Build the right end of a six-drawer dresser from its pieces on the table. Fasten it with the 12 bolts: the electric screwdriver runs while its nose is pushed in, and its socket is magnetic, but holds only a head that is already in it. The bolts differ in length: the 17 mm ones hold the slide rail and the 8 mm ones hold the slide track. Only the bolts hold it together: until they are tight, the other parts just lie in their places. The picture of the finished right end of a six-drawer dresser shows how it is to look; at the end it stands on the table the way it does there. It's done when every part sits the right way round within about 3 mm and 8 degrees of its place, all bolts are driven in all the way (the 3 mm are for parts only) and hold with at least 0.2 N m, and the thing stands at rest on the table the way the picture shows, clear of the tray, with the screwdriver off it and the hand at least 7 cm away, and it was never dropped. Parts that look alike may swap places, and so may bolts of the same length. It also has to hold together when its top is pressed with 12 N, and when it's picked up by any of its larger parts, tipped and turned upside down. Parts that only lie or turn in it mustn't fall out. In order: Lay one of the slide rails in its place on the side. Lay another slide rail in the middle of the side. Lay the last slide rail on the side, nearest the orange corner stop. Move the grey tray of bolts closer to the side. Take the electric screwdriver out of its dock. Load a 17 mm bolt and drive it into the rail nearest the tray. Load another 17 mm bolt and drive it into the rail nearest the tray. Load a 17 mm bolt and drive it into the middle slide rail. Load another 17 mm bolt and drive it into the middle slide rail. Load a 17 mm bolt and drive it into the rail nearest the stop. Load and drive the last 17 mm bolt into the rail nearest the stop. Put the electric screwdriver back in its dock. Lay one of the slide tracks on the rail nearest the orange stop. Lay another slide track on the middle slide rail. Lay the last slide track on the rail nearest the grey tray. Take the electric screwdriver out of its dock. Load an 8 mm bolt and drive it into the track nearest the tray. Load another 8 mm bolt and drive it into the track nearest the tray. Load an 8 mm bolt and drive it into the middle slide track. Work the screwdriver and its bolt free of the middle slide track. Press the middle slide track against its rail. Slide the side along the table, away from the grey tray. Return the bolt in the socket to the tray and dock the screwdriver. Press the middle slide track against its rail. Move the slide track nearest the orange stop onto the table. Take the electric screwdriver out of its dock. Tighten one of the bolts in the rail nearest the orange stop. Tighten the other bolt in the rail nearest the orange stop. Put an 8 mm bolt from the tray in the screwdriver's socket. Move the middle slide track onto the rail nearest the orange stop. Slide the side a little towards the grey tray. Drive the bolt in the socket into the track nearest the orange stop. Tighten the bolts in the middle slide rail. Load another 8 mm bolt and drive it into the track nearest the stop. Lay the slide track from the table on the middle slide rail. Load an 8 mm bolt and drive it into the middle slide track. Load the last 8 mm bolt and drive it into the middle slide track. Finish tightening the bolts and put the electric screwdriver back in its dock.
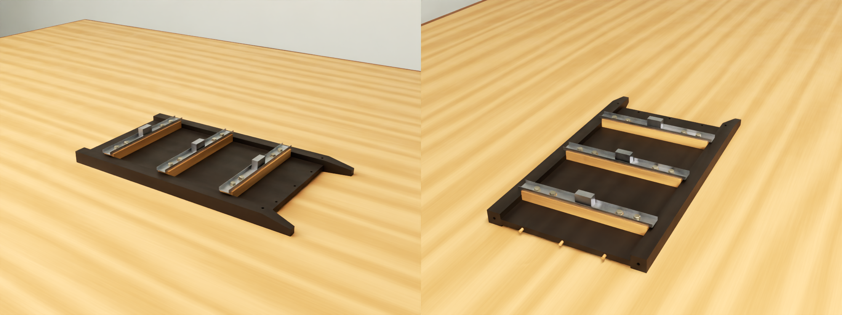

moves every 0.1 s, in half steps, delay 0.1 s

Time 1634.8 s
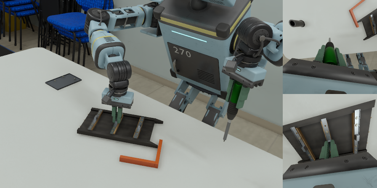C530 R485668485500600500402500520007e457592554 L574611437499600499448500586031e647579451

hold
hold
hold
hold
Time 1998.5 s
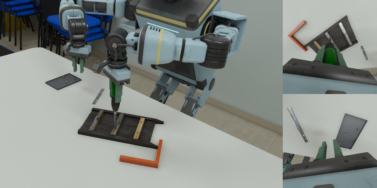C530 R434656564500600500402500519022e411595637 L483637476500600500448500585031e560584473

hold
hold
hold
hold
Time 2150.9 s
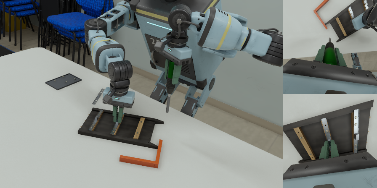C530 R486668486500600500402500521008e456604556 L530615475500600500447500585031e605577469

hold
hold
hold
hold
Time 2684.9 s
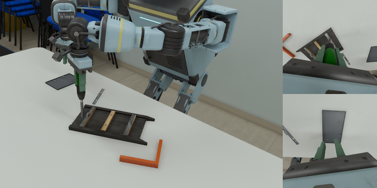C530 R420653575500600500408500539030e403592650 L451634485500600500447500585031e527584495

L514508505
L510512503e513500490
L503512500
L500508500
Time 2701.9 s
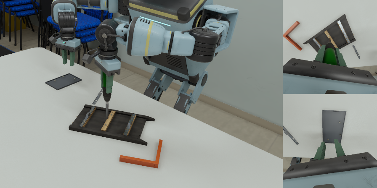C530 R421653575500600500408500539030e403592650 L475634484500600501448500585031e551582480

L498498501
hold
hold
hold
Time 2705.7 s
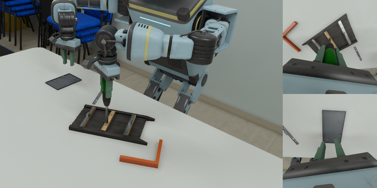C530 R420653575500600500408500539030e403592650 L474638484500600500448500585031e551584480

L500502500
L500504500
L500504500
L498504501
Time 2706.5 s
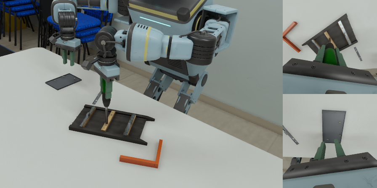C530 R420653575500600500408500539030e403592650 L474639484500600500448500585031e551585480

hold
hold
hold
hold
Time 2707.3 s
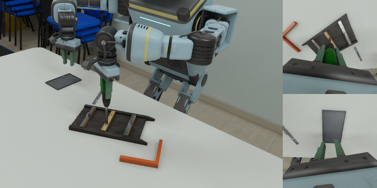C530 R420653575500600500408500539030e403592650 L474639484500600500448500585031e551585480

hold
hold
hold
hold
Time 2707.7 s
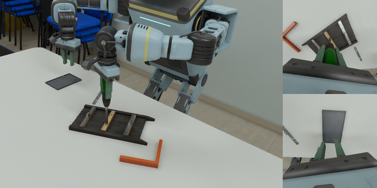C530 R420653575500600500408500539030e403592650 L474639484500600500448500585031e551585480

hold
hold
hold
hold
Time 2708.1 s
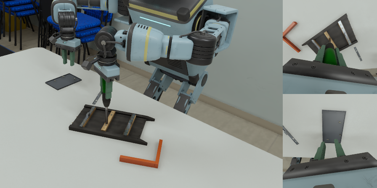C530 R420653575500600500408500539030e403592650 L474639484500600500448500585031e551585480

hold
hold
hold
hold
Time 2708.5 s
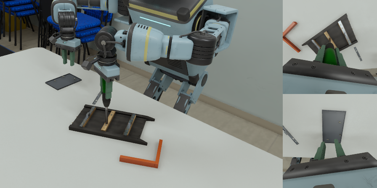C530 R420653575500600500408500539030e403592650 L474639484500600500448500585031e551585480

hold
hold
L500502500
hold
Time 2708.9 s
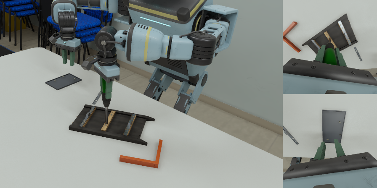C530 R420653575500600500408500539030e403592650 L474639484500600500448500585031e551585480

hold
hold
hold
hold
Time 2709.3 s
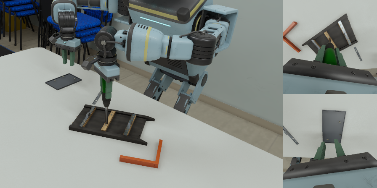C530 R420653575500600500408500539030e403592650 L474639484500600500448500585031e551585480

hold
hold
hold
hold
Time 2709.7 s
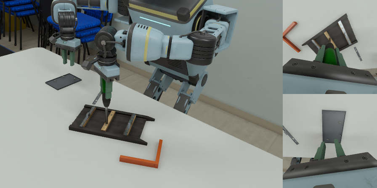C530 R420653575500600500408500539030e403592650 L474639484500600500448500585031e551585480

hold
hold
hold
hold
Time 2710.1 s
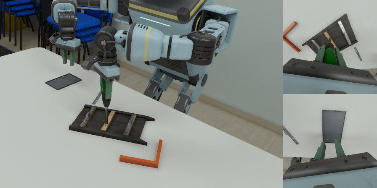C530 R420653575500600500408500539030e403592650 L474639484500600500448500585031e551585480

hold
hold
hold
hold
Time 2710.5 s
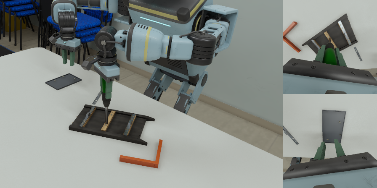C530 R420653575500600500408500539030e403592650 L474639484500600500448500585031e551585480

hold
hold
hold
hold
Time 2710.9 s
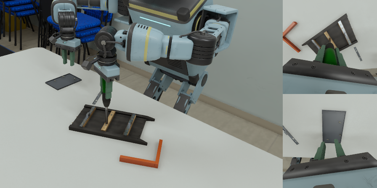C530 R420653575500600500408500539030e403592650 L474639484500600500448500585031e551585480

hold
L501496502
L502484506
L505480516
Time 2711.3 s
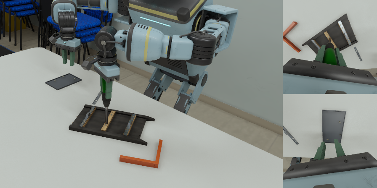C530 R420653575500600500408500539030e403592650 L474639484500600500448500585031e551585480

L509484534
L510492545
L508496547e503492500
L505502536
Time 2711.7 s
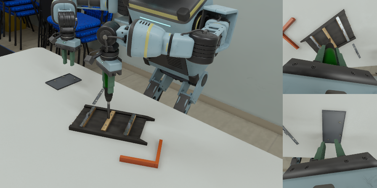C530 R420653575500600500408500539030e403592650 L476636490500600500448500585031e552584479

L504508522
L504512512
hold
hold
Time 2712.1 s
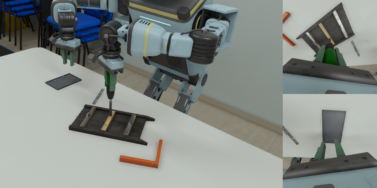C530 R420653575500600500408500539030e403592650 L477637496500600500448500585031e552584480

hold
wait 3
L500500500
L500502497
L500504497
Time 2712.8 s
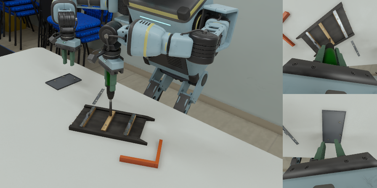C530 R420653575500600500408500539030e403592650 L477638496500600500448500585031e552584480

L502504499
L500504500
L500504500
L500504500
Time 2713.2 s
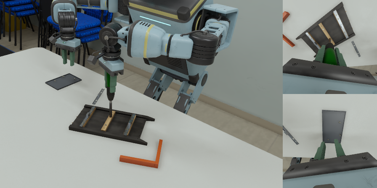C530 R420653575500600500408500539030e403592650 L477639496500600500448500585031e552584479

hold
hold
hold
hold
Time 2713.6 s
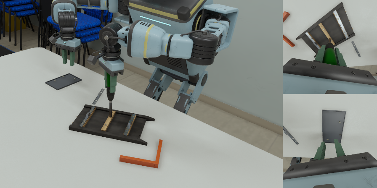C530 R420653575500600500408500539030e403592650 L477639496500600500448500585031e552585479

hold
hold
hold
hold
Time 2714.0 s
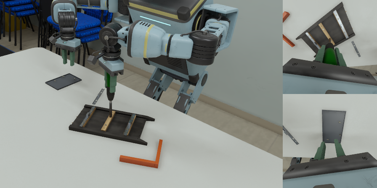C530 R420653575500600500408500539030e403592650 L477639496500600500448500585031e552585479

hold
hold
hold
hold
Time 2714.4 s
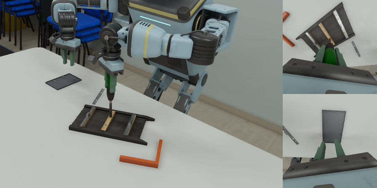C530 R420653575500600500408500539030e403592650 L477639496500600500448500585031e552585479

hold
hold
hold
hold
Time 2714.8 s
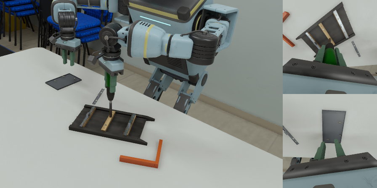C530 R420653575500600500408500539030e403592650 L477639496500600500448500585031e552585479

hold
hold
hold
hold
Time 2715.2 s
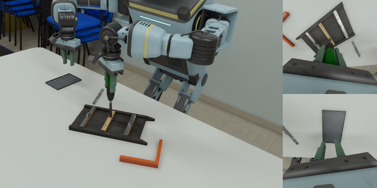C530 R420653575500600500408500539030e403592650 L477639496500600500448500585031e552585479

hold
hold
hold
hold
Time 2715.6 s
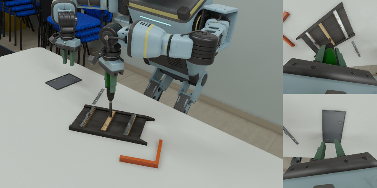C530 R420653575500600500408500539030e403592650 L477639496500600500448500585031e552585479

hold
hold
hold
hold
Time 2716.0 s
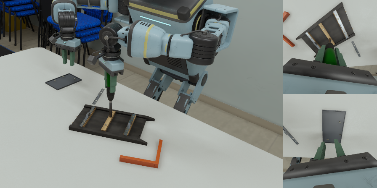C530 R420653575500600500408500539030e403592650 L477639496500600500448500585031e552585479

hold
hold
hold
hold
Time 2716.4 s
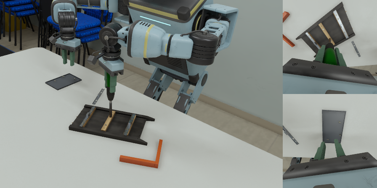C530 R420653575500600500408500539030e403592650 L477639496500600500448500585031e552585479

hold
hold
hold
hold
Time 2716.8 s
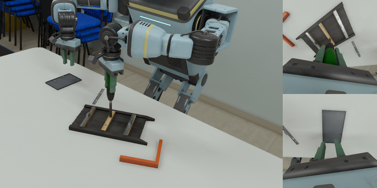C530 R420653575500600500408500539030e403592650 L477639496500600500448500585031e552585479

hold
hold
hold
hold
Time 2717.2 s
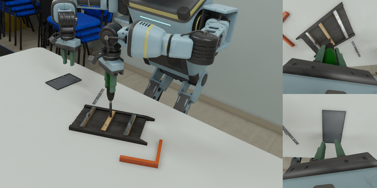C530 R420653575500600500408500539030e403592650 L477639496500600500448500585031e552585479

hold
hold
hold
hold
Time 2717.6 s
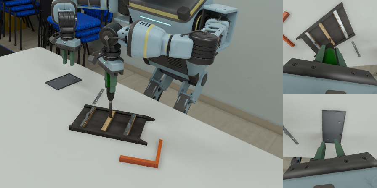C530 R420653575500600500408500539030e403592650 L477639496500600500448500585031e552585479

hold
hold
L500500500
L501488502
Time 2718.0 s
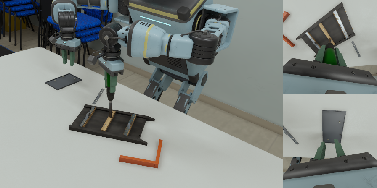C530 R420653575500600500408500539030e403592650 L477639496500600500448500585031e552585479

L501478502
L500470500
L500474500
hold
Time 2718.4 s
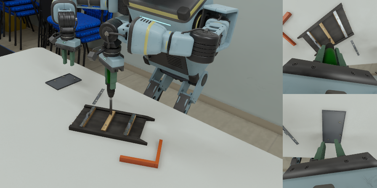C530 R420653575500600500408500539030e403592650 L477634496500600500448500585031e552583479

L500496500
L500498500
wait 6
L498492504
L496478511
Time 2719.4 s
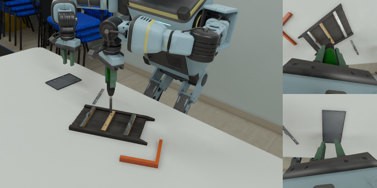C530 R420653575500600500408500539030e403592650 L477633496500600500448500585031e552582480

L494476515
L496500511
L498522504
L500518500
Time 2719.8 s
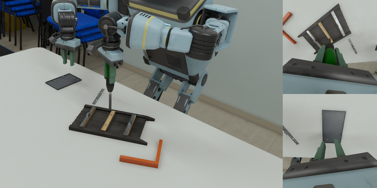C530 R420653575500600500408500539030e403592650 L476631498500600500448500585031e551581480

hold
hold
hold
hold
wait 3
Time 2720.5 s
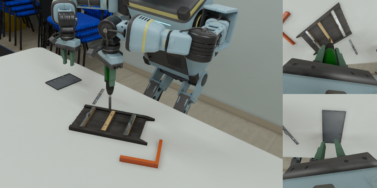C530 R420653575500600500408500539030e403592650 L476634498500600500448500585031e551582480

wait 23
L504502502
L509506505
L509510505
L505510504
L501510502
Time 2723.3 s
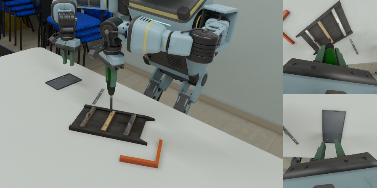C530 R420653575500600500408500539030e403592650 L477635499500600500448500585031e552583480

L500506500
L502502499
hold
hold
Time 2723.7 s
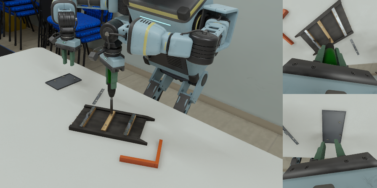C530 R420653575500600500408500539030e403592650 L478637499500600500448500585031e552584479

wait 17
L498500501
L497502502
L497504502
hold
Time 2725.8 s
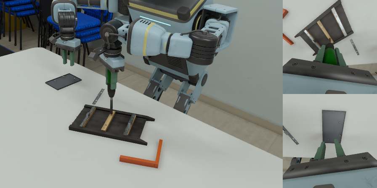C530 R420653575500600500408500539030e403592650 L477637499500600500448500585031e552584480

L500502503e500494500
hold
L500500500
hold
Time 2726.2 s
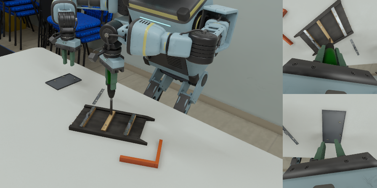C530 R420653575500600500408500539030e403592650 L477638499500600500448500585031e551584480

hold
hold
hold
hold
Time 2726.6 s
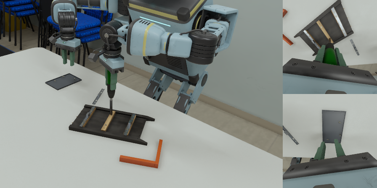C530 R420653575500600500408500539030e403592650 L477638499500600500448500585031e551584480

hold
hold
L501502502
L500504500
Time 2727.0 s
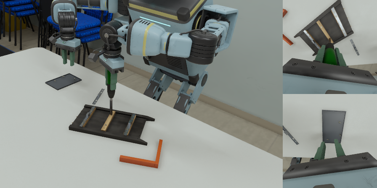C530 R420653575500600500408500539030e403592650 L477638499500600500448500585031e551584480

hold
hold
hold
hold
